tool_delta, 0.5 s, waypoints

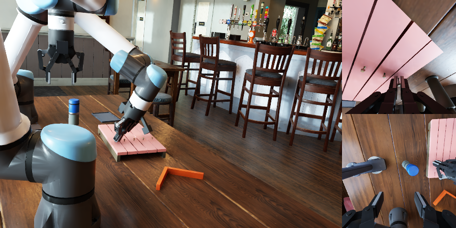R -330 196 1012, 0 100 0, 93 0 36, 64. L -153 413 1131, -43 89 16, -48 -7 -87, 6. Camera 1239, 3 27 96, 100 -10 0

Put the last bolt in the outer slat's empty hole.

R500500500 L500500500500500500515
